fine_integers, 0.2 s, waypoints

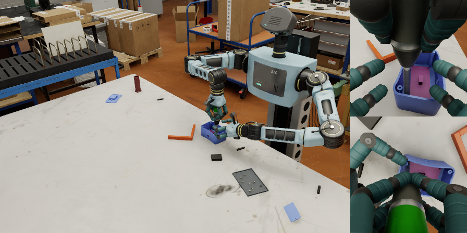R 417 -64 146, 1 0 -100, 17 -98 1, 0, tips 21 -3 125, 19 8 128, -19 9 128, -19 -13 130. L 414 -53 93, 10 -95 -29, -99 -10 0, 54, tips 19 35 118, 19 -35 118, -19 -35 118, -19 35 118. Base. Camera 1330 863 929, -50 -70 -51, -79 61 -6
41679,-6381,14641,31252,2722,102,0,2097,-301,12522,1857,834,12795,-1857,926,12846,-1857,-1308,12961,41389,-5336,9286,15119,-13655,11220,5383,1857,3523,11782,1857,-3480,11800,-1857,-3504,11802,-1857,3510,11808,0,0,0

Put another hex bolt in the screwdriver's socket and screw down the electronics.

41758,-6354,13420,31294,2728,51,0,1889,777,11852,1857,-1965,10899,-1857,-2026,10790,-1857,2014,10765,41520,-5336,9240,15128,-13645,11203,5424,1857,3541,11786,1857,-3508,11823,-1857,-3531,11825,-1857,3541,11814,2,21,1
